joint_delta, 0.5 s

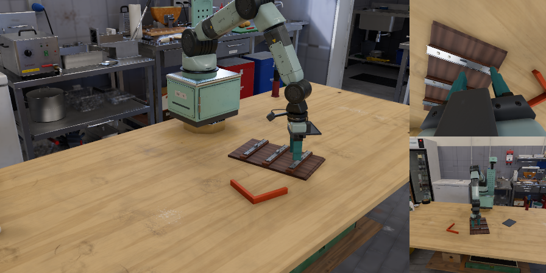R joints 7 56 10 98 -18 25 -30, 515 -26 61, 6 1 -100, 71 -70 3, 56. Camera 1220 -1065 647, -69 60 -40, 66 75 0

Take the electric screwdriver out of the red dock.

R540521575475382555260500
